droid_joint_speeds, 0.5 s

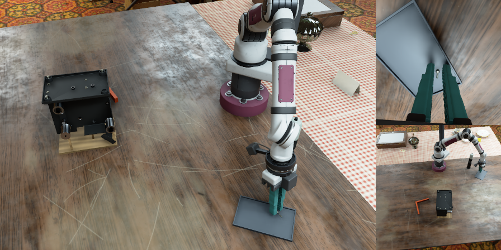R joints -26 50 92 0 37 -54, 414 225 20, 6 12 -99, -89 46 0, 12. Camera 1024 250 795, -68 -31 -66, -42 91 1

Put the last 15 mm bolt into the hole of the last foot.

[0.00, 0.02, -0.01, 0.01, -0.02, 0.00, 1.00]
